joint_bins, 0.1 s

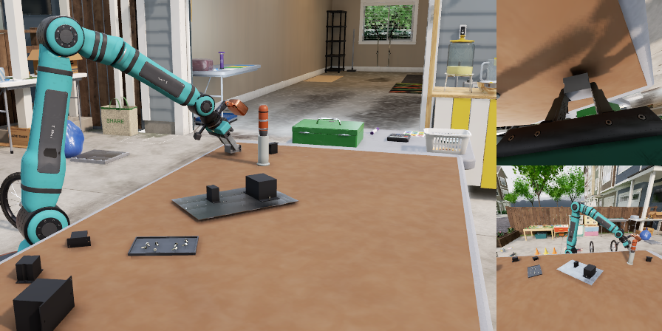R joints -50 6 116 6 20 -9, 524 573 39, 36 50 -79, -81 59 0, 41. Camera 1116 -1372 475, -25 94 -25, 97 26 0

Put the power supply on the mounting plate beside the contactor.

129 123 128 124 140 131 73
